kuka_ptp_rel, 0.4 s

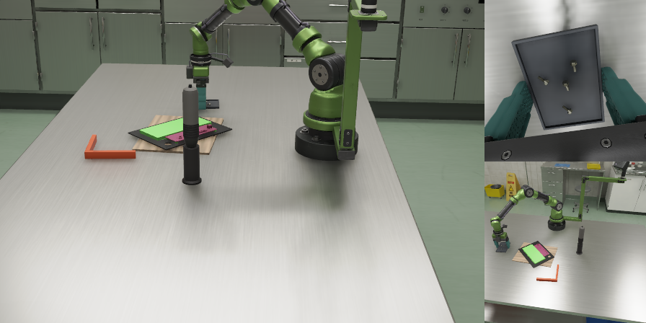R joints 43 50 -2 76 -16 63 -67, 375 -360 13, 0 0 -100, -9 100 0, 78. Camera 156 1829 712, 4 -92 -38, -100 -4 1

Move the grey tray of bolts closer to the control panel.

PTP_REL {A1 0.01, A2 0.41, A3 0.02, A4 0.09, A5 0.11, A6 -0.67, A7 0.28}
GRIP(88.9)
